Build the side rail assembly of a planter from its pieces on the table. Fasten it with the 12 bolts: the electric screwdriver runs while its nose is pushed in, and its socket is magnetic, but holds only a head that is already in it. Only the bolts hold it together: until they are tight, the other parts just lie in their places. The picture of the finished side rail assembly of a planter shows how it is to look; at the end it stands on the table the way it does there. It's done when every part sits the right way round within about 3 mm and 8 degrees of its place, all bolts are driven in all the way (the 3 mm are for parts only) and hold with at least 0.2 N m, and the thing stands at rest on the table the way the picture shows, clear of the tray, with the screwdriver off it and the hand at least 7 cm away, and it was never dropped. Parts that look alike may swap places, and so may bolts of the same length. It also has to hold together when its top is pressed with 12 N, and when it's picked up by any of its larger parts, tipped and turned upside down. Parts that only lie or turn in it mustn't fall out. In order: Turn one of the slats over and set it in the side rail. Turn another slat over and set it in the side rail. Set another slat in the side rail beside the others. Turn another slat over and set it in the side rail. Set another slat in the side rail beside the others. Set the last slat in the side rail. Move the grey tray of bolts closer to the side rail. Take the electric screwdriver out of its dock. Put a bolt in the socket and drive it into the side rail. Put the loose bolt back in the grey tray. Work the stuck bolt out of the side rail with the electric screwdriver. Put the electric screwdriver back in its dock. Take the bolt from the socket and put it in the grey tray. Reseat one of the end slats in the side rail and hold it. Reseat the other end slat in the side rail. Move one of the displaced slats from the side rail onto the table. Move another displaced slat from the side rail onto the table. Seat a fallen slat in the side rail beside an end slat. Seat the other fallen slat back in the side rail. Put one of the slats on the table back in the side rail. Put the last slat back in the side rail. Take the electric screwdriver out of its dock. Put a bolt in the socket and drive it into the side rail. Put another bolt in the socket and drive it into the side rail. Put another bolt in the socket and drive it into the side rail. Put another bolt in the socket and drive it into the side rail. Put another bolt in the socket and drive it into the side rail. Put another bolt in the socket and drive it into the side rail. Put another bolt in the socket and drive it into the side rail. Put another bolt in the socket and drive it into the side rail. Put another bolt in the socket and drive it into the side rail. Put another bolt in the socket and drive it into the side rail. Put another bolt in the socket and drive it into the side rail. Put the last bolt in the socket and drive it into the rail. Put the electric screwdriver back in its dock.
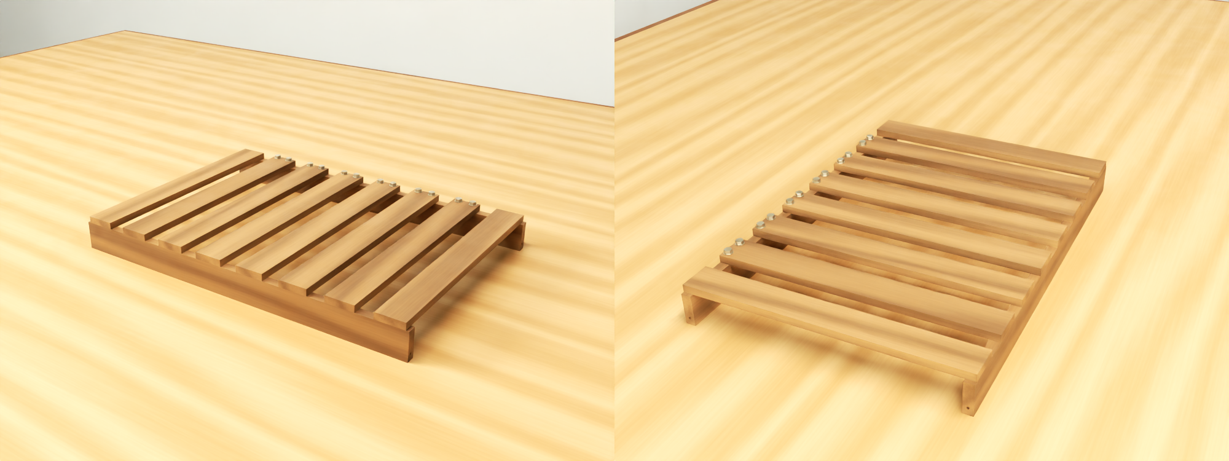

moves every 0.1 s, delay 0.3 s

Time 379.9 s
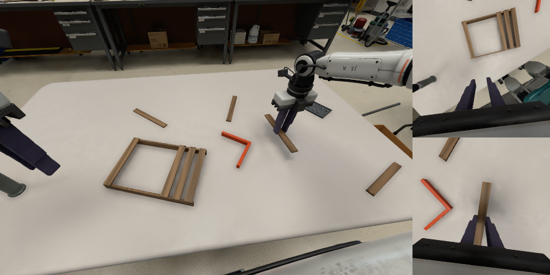C548 R571620363501600499597500526024e601529302 L419571292503600500595498470033e374500231 E487548

R479496483496467500500
R480496482496468500500
R479495484496468501500
R479496484496467501500
R479497483495467501500e491496504
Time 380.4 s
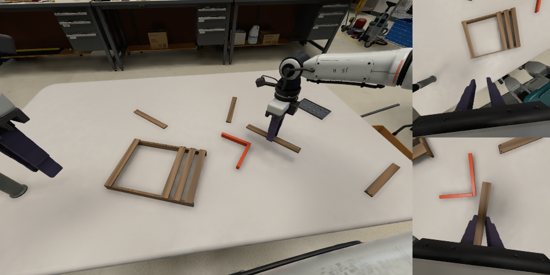C549 R565620354504600495563502577024e605529302 L423574291503600500596498471033e379501231 E487548

R479497483495467501500
R480495483495468502500
R480495483495468502500
R480497482495468502500
R480497483495469502500
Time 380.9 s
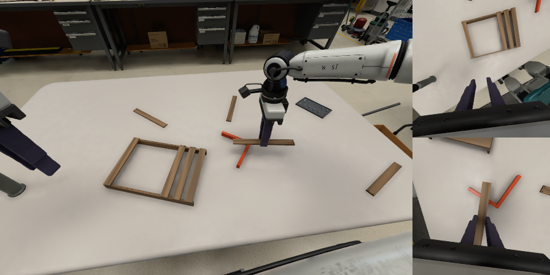C548 R550615347506599490512509599024e596525304 L419572292503600500595497470033e374500231 E487548

R482496485495471502500
R486496488496477502500e491496504
R491497492497485502500
R495498495498492501500
R498500498499497500500
